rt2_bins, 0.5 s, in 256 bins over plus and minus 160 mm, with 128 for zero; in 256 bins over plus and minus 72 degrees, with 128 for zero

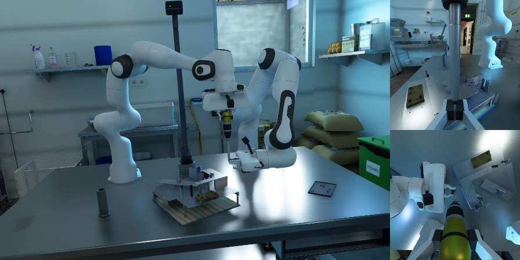R 418 167 369, 2 1 -100, 0 -100 -1, 34. L 421 179 167, -8 -100 0, -100 8 0, 3. Camera 1630 -83 572, -98 9 -20, 10 99 -6

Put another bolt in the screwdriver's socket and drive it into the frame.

0 128 128 130 128 128 128 177 128 128 127 128 128 128 221
